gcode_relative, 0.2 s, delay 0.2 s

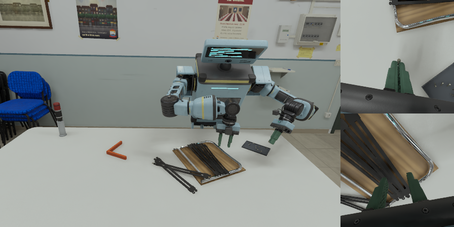R 475 -61 119, 1 -5 -100, 15 99 -5, 38. L 476 188 138, 27 -51 -81, -96 -6 -28, 2. Base. Camera 1355 -376 654, -92 3 -38, 2 100 2

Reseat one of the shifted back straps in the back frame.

T1 G91 G1 X9.7 Y-1.3 Z-4.7 A-0.9 B-2.1 C-15.9 S37.7
T2 G91 G1 X-6.4 Y19.0 Z22.8 A8.5 B-1.9 C-13.7 S0.0
